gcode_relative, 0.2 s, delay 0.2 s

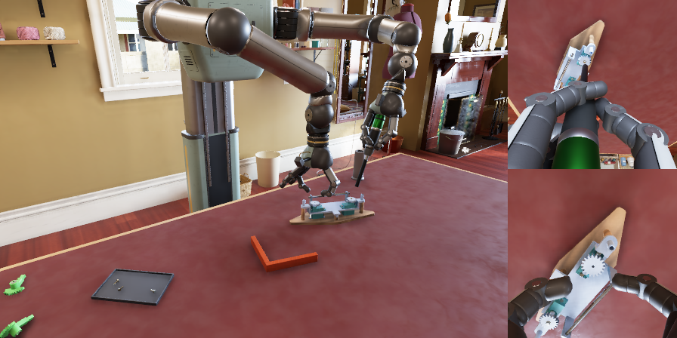R 478 49 848, 4 -4 -100, -96 -29 -3, 37, tips 0 -28 129, 23 102 129, 0 26 131, -23 101 130. L 535 222 985, 3 -40 -92, 100 1 3, 23, tips 0 10 145, 23 5 140, 0 -30 149, -23 2 142. Base. Camera 1122 -569 1256, -79 50 -35, 54 84 -2

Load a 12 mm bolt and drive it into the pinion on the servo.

T1 G91 G1 X-1.1 Y-19.7 Z-1.0 A-0.1 B0.1 C1.5 S34.8
T2 G91 G1 X0.0 Y0.0 Z0.0 A0.0 B0.0 C0.0 S7.2
